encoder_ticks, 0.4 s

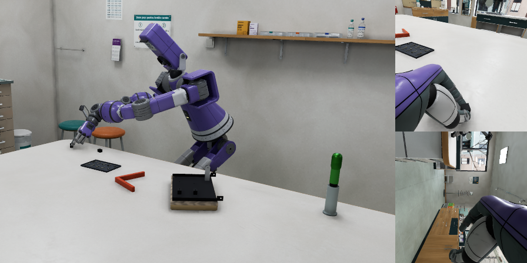R joints 160 132 -136 114 109 -11 -106, 428 -512 816, 72 -49 -49, 67 69 28, 23, tips 15 20 124, 15 73 126, 6 43 74, -10 41 66. L joints 106 -2 -90 62 24 -93 155, 683 -25 781, 59 -16 -79, -26 -97 0, 2, tips 16 -33 124, 16 -56 126, 6 -45 63, -10 -43 55. Torso joints 302. Base. Camera 1160 1929 1324, -51 -83 -23, -85 52 4
3870,3552,499,3349,3286,1924,843,23,15,20,124,15,73,126,6,43,74,-10,41,66,3259,2028,1026,2754,2318,985,3810,2,16,-33,124,16,-56,126,6,-45,63,-10,-43,55,302,0,0,2048

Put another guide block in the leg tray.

3871,3552,499,3349,3286,1924,842,23,15,21,124,16,73,126,6,43,74,-10,41,66,3275,2051,1041,2797,2332,963,3789,0,17,-49,119,19,-40,119,6,-45,63,-10,-42,56,302,0,0,2048
